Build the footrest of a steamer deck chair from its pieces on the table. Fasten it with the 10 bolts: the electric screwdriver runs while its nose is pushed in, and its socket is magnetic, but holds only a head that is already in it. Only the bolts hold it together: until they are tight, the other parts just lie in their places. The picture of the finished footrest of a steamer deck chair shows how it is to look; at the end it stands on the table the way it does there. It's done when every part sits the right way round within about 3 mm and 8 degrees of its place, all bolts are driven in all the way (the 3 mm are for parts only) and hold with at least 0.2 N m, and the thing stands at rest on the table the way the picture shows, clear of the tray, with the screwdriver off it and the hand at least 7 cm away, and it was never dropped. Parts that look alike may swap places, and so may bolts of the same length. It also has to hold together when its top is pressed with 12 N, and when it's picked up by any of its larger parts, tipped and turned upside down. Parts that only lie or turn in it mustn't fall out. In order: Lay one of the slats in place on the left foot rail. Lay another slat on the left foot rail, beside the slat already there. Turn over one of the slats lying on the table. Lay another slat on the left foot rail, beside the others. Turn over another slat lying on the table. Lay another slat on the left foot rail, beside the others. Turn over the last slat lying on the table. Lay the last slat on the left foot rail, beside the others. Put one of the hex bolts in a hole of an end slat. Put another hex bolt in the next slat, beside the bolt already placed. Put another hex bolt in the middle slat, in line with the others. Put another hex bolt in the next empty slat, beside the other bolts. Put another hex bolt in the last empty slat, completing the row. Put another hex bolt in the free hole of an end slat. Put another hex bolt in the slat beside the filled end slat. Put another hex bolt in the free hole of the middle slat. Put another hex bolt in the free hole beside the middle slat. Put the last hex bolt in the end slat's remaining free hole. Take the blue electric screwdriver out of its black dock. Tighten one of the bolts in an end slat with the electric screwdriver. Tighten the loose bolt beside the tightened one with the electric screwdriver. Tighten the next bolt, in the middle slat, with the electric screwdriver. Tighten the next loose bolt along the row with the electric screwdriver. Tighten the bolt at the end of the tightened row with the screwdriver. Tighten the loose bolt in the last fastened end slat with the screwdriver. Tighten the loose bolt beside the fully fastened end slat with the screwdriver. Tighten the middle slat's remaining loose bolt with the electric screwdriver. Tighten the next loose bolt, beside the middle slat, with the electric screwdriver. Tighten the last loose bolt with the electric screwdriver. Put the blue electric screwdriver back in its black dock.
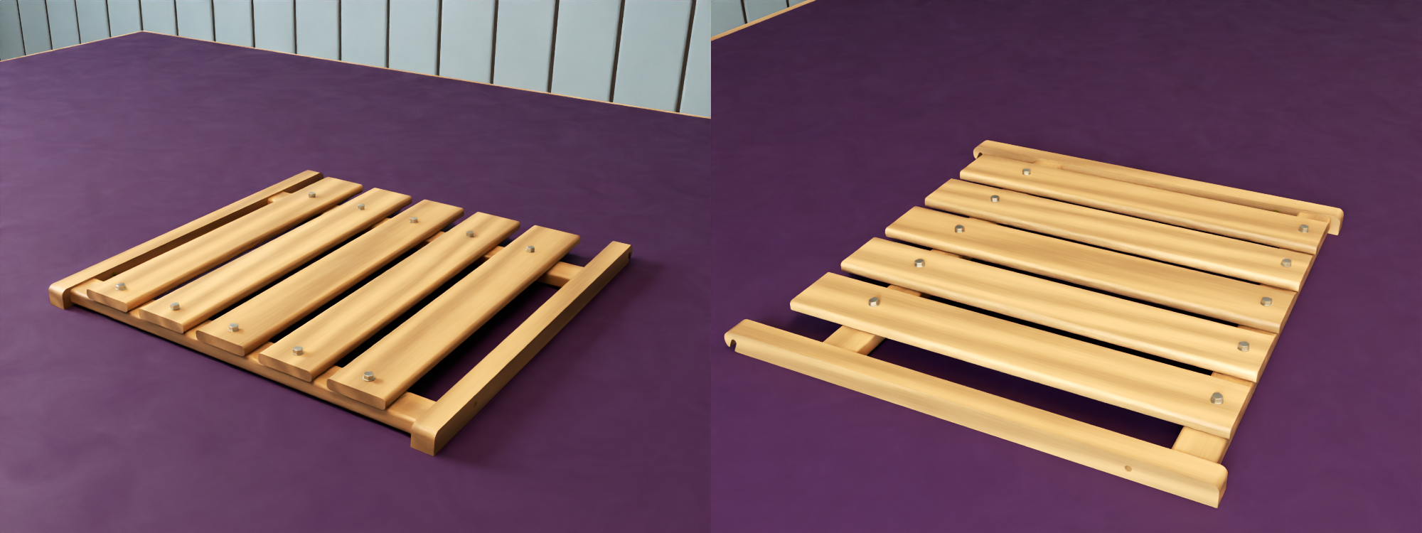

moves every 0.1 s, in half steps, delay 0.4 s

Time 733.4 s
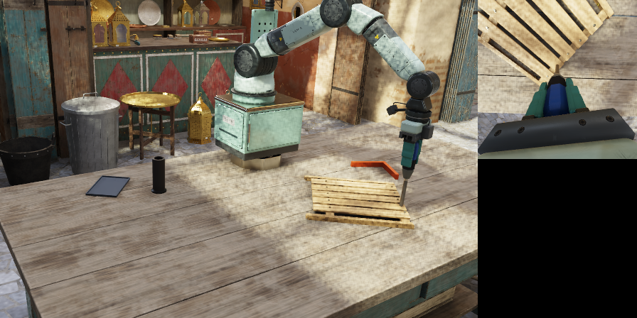C520 R632620586500600500569500572032e579517629

hold
hold
hold
hold
hold
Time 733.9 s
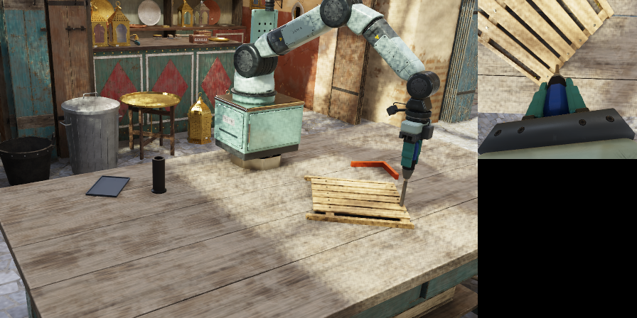C520 R632620586500600500569500572032e580517629

hold
R500512502
hold
hold
hold
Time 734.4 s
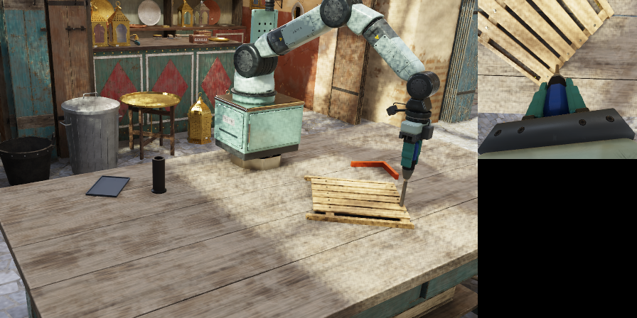C520 R632620586500600500569500572032e580517629

hold
hold
hold
hold
hold
